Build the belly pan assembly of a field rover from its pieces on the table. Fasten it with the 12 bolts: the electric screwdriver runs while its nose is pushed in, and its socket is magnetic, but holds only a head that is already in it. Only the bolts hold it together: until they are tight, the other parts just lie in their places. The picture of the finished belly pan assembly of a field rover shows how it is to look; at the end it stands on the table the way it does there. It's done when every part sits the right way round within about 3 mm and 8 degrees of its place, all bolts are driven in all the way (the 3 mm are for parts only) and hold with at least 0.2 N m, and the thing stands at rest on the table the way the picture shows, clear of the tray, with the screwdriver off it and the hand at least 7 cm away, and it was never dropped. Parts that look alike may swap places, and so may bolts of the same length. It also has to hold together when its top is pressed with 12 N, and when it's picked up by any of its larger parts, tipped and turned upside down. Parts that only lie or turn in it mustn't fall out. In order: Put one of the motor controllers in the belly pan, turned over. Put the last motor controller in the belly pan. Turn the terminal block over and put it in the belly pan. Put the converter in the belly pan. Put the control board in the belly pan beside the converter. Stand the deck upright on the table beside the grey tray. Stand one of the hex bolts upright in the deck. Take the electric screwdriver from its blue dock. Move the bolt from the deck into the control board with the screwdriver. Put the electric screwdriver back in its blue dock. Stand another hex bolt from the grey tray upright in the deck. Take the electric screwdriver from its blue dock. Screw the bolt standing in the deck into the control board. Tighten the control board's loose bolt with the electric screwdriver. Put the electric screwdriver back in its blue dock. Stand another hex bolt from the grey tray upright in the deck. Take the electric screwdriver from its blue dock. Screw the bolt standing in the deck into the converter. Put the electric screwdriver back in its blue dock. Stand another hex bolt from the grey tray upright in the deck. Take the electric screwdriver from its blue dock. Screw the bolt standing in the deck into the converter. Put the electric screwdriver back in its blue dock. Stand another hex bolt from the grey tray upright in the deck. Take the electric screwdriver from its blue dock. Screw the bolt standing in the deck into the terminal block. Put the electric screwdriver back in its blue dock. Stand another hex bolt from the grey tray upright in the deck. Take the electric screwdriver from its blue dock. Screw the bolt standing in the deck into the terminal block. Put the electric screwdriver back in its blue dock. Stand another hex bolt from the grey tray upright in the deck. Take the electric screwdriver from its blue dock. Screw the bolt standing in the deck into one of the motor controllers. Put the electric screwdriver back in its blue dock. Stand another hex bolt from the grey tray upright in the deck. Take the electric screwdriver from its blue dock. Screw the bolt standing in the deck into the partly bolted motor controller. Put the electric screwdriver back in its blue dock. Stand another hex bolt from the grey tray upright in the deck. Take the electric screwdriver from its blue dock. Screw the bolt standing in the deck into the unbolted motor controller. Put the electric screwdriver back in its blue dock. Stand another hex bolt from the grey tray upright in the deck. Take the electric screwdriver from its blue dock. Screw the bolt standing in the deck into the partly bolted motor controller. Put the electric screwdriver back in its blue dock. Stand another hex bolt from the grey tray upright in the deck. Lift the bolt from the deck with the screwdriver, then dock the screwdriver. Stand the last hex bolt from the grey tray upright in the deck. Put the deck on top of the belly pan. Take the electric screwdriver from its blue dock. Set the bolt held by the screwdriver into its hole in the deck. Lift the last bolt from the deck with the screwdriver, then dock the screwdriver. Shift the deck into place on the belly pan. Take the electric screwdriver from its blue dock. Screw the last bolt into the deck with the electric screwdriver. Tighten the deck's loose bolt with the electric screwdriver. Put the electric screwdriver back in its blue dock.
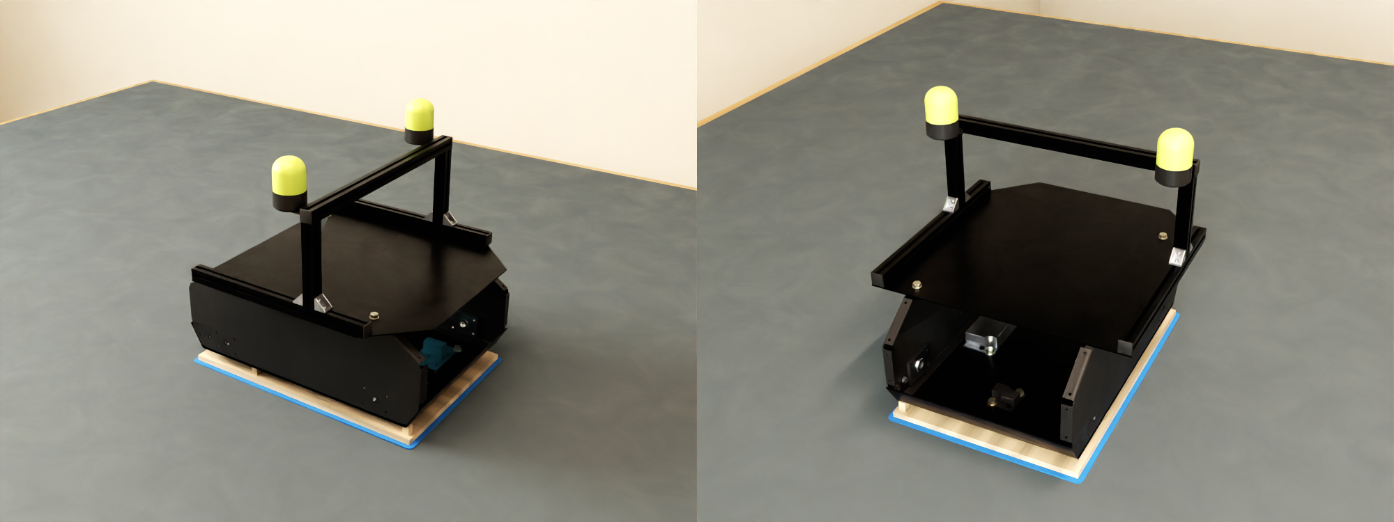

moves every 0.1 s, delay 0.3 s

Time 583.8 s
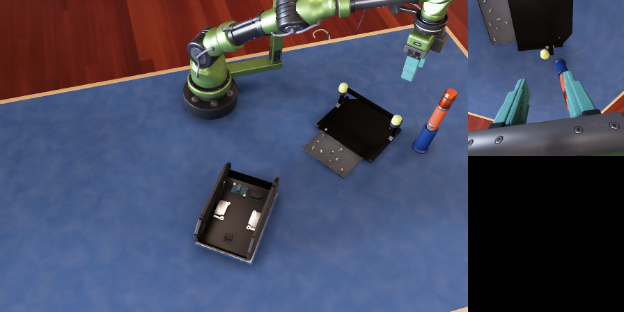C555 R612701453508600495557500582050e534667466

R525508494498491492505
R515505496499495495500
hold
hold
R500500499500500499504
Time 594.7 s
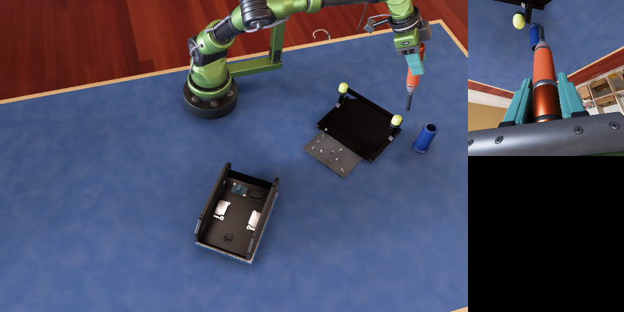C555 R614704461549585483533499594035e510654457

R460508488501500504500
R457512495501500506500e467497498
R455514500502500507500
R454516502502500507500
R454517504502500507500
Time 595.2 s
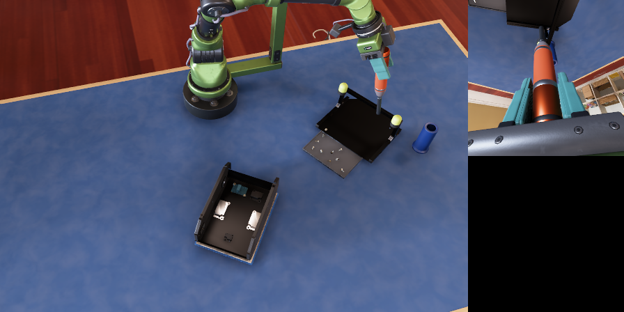C555 R593706458548586483535499594035e489648457

R457518504502500507500
R464518502502500506500
R472516501501499505500
R482512501501499503500
R491509501501500502500
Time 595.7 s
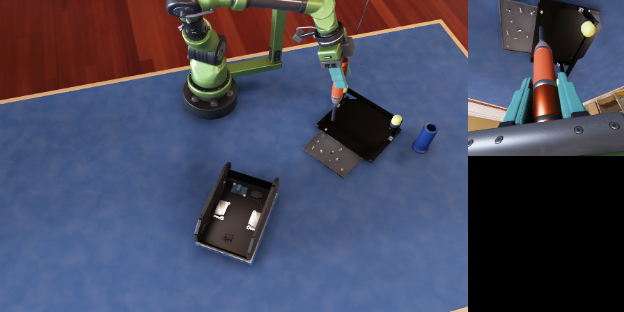C555 R568716459537592486535500594035e471649457

R497505500
hold
hold
hold
hold
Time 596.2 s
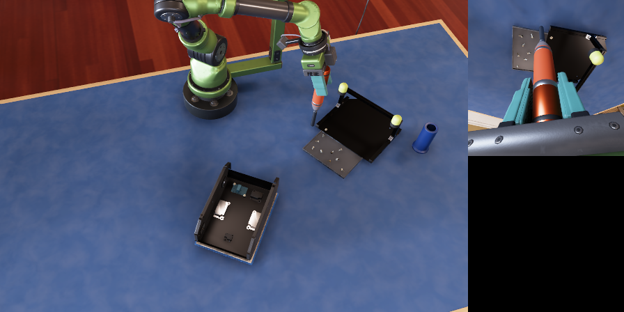C555 R559723460532594487535501594035e466651455

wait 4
R501499500
R507501501e507500498
R513504502
R518506502
R520506502
R518507502
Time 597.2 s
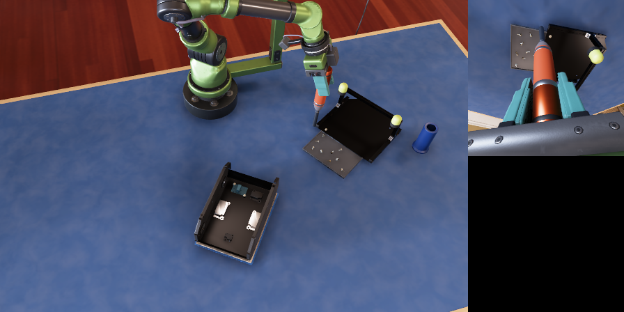C555 R562723460532594487534501594035e468651455

R515506501
R508505500
R503504500
R500503500
R500502500
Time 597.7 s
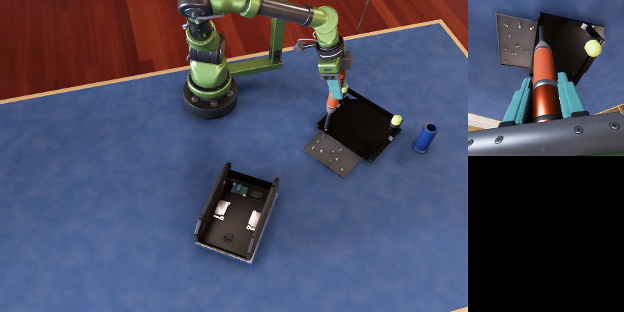C555 R571727461532594487534501594035e479649456

R500502500
R500503500
R499503500
R499503500
hold
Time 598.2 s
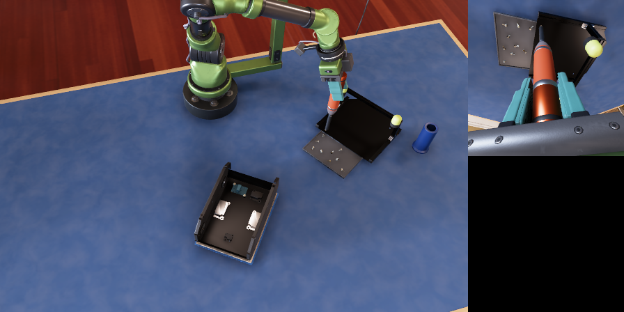C555 R571729461532594487534501594035e481649456

R500504499
R500504500
hold
hold
R500503501500500499500
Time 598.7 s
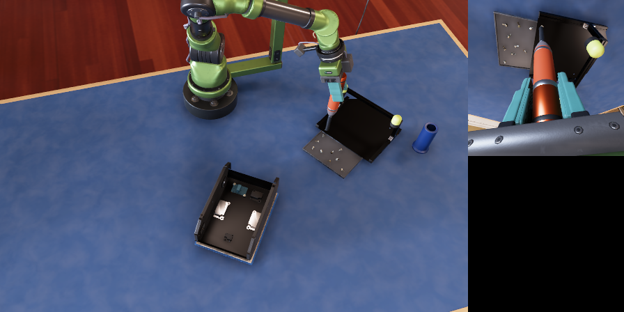C555 R571729460532594487534501594034e481649456

hold
R499503500
hold
R499503499
hold
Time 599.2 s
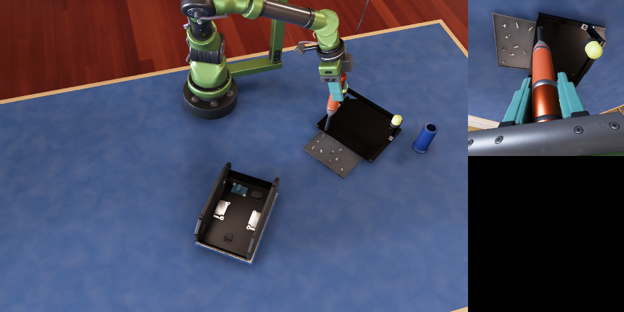C555 R571729461532594488534501594034e481649456

R499503499
hold
R500502499
R500503500
R499502500
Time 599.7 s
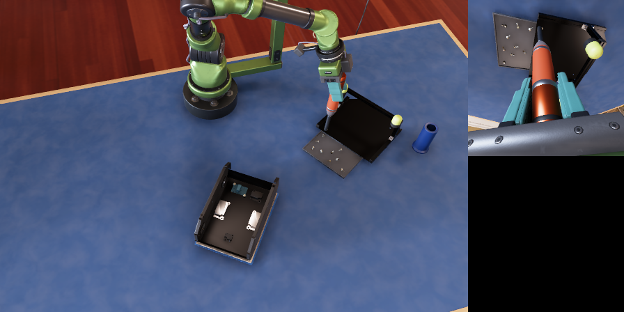C555 R571729461532594488534500594034e481649456

R499499500
R499496500
R499493500
R498490500
R491489500
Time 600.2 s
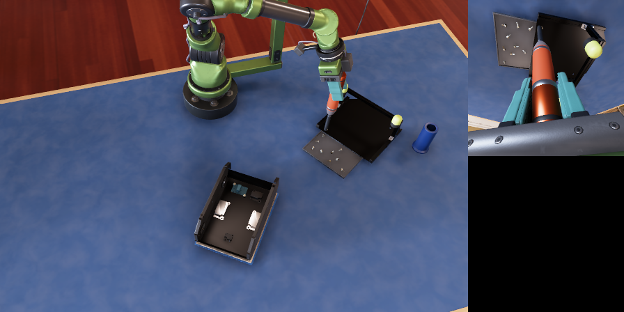C555 R571729461532594488534501594034e480649456

R483489499
R476491499
R474494499
R483496499
hold
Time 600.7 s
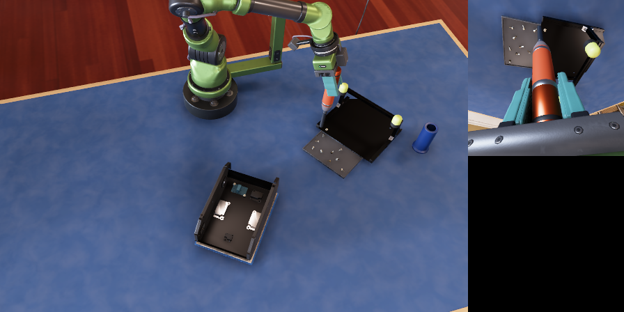C555 R566723461533594487534501594034e474649457

hold
hold
hold
hold
hold
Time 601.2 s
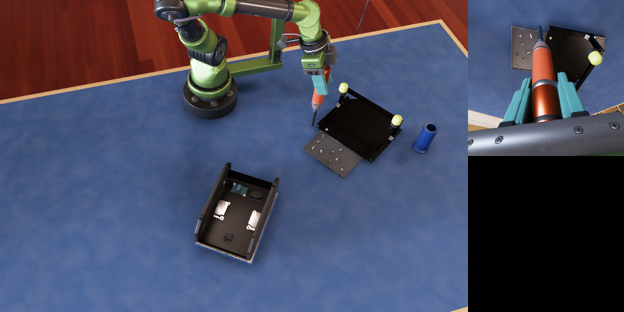C555 R560722460532594487534501594034e467650456

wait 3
R502500500
R507502501
R514504502e516497500
R519506501
R520507500
R518507501
R515505502
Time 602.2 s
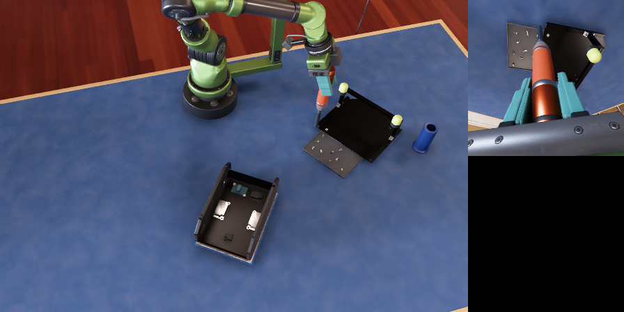C555 R564724461532594487534501594034e470650456

R508504501501500499500
R502503500501500498500
R499503500
R499503500
R500503500
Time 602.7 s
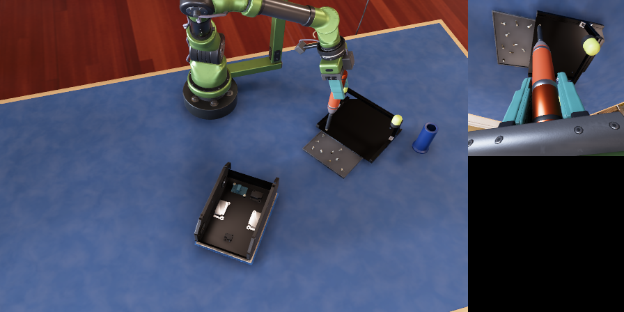C555 R572728461533594488534500594034e480648457

R500503500
R499504500
hold
R499503499
R500503499501500500500
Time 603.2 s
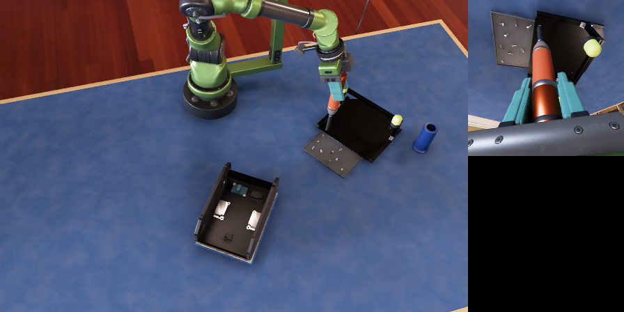C555 R572729461534593488534499594034e480649456

R501503500
R501503501
R500503501
R499502501
hold
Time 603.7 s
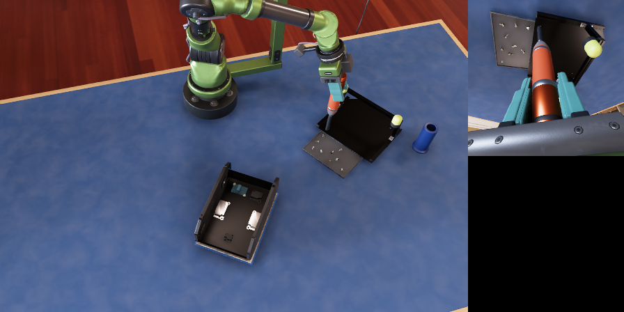C555 R572729461533594489534499594034e480649456

R499501501
R499502500
hold
R499502499
R499502499
R500502499
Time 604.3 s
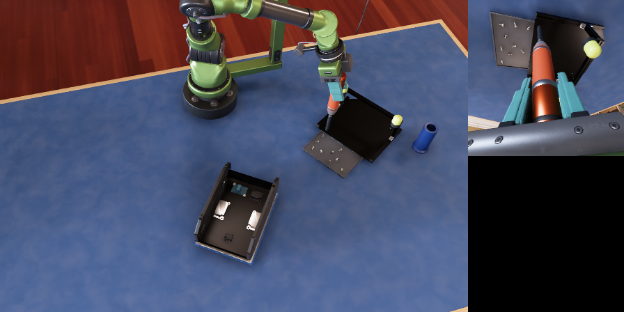C555 R572729461534593488534499594034e480649456

hold
R501502500
hold
R499502500
R499501500
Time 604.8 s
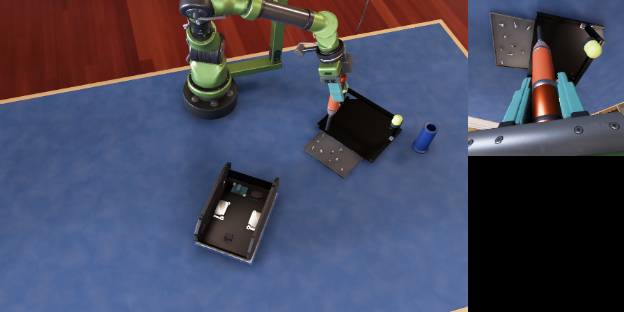C555 R572729461534594489534499594034e480649456

R499498500
R499495500
R500492500
R498489500
R489488499
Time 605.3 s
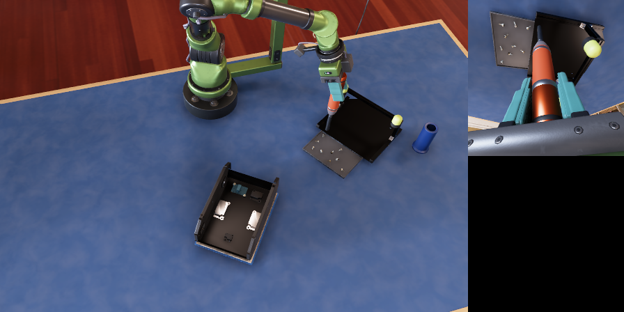C555 R572729461534594489534499594034e480649456

R481489499
R474492499
R474494499
R484497499
R495499500
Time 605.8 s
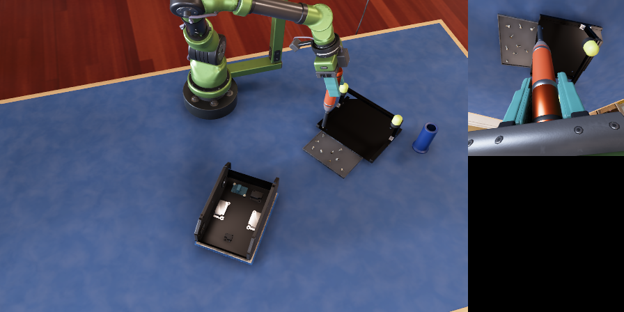C555 R567724461534593489534499594034e474649457

hold
hold
hold
hold
hold
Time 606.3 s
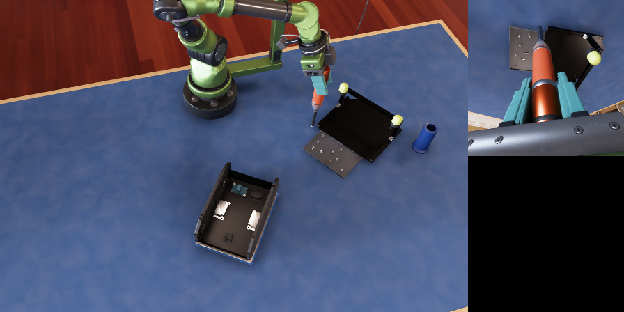C555 R560723460534593489534499594034e466651456

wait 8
R500497500
R499492498500501500500
R496486492500503500500
R491482483500506500500
R486482474500510500500
R481485466500514500500e481508497
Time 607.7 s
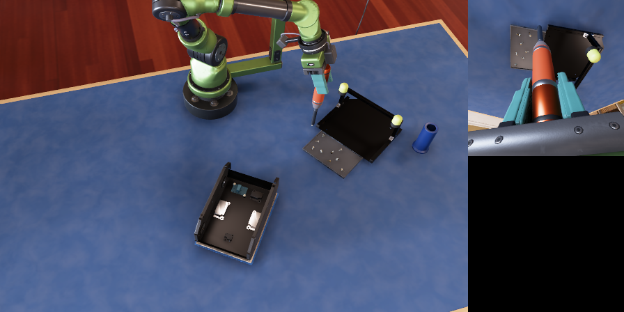C555 R559720460533594488535499594034e465651456

R477487461500516500500e479515488
R475487459500517500500e479519483
R473487460500517500500e480521483
R471488461499517500500e481522484
R470489461499517500500e482522486
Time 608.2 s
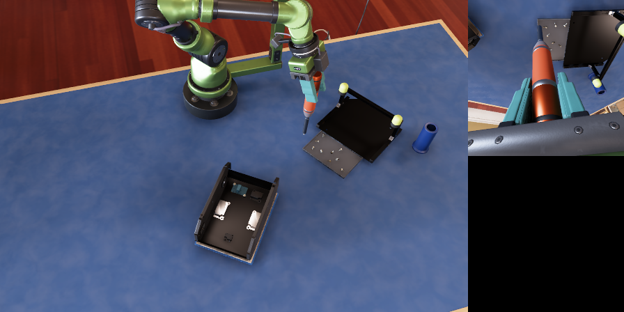C555 R551713445531593482553499585034e456655454

R468489462500517500500e484521488
R467487463500517500500e485520490
R467487465500517500500e487518492
R467489467500516501500e489517493
R468494470500515501500e489517494
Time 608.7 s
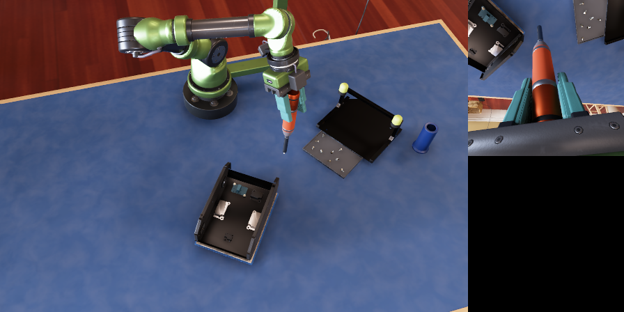C555 R535706423524593473577499563034e445667446

R473504477500512500500e489520493
R482517485499508500500e490526488
R490528492499505500500e492529486
R496534497
R498532499
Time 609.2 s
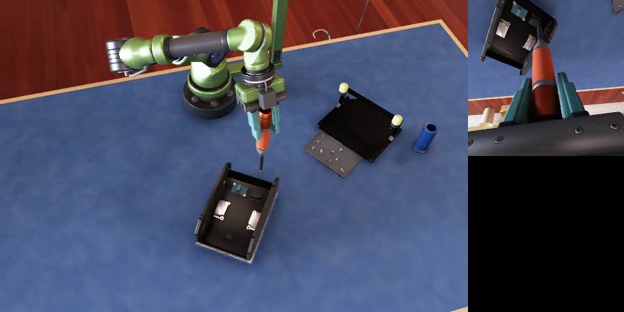C555 R516704406515593468593499538034e438677442

R499523500e497515495
R500513501
R501505501
R500501500
hold
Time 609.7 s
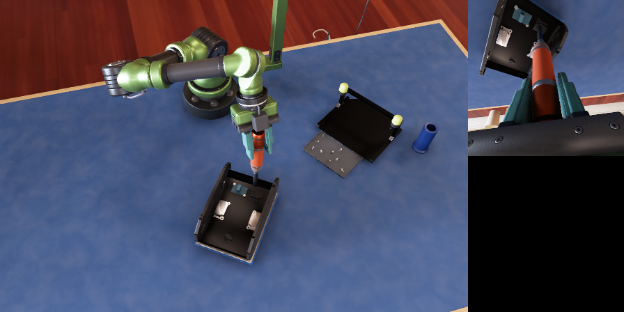C555 R514719404514593466594499535034e434690438

hold
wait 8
R500503501
R500507502
R500507501
R500506500
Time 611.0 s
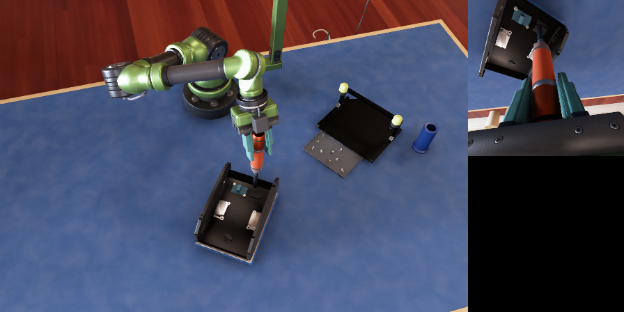C555 R515720404514593466594499535034e434691437

R500504500
R499503500
R499502500
R500502500
hold
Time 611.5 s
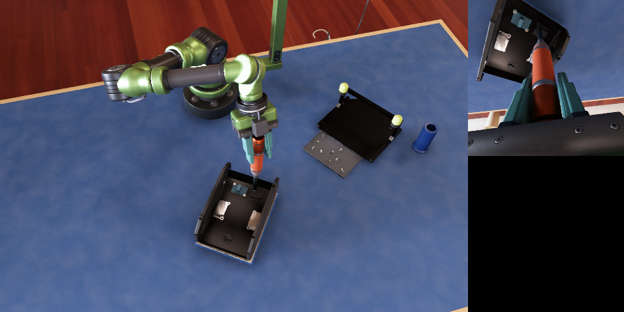C555 R515724405514593466594499535034e433693437

R500501500
hold
R500501501
hold
hold
hold
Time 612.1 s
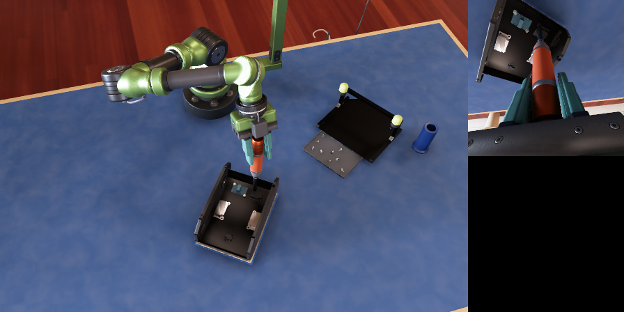C555 R514725405514593466594499535034e433694437

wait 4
R499501501
hold
R499501500
hold
R501498499
hold
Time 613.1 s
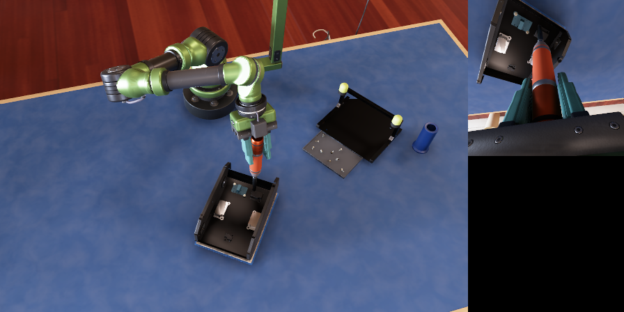C555 R514725405514593467594499535034e433694437

hold
R501499501
hold
hold
R500499501
R499499501
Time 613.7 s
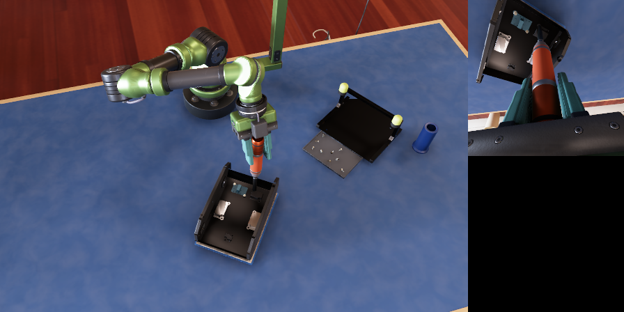C555 R514725405514593467594499535034e433694437

R498499500
hold
R499499499
R500499499
R501499500
